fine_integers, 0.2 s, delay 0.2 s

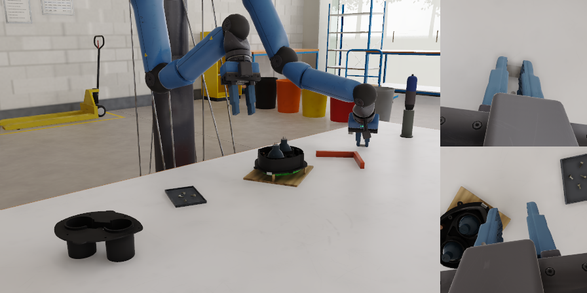R 484 -179 206, 35 -19 -92, -35 -93 6, 32. L 486 394 24, -28 51 -82, 88 48 0, 17. Base. Camera 1272 -910 389, -75 62 -25, 64 77 -1
48404,-17884,20625,29098,-5135,5763,3239,48584,39447,2389,-13135,-22205,-4205,1705,0,0,0

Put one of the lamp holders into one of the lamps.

48390,-17908,20652,29048,-5184,5739,3239,48634,35624,7437,-13487,-22762,-3811,4,-4,-9,-2
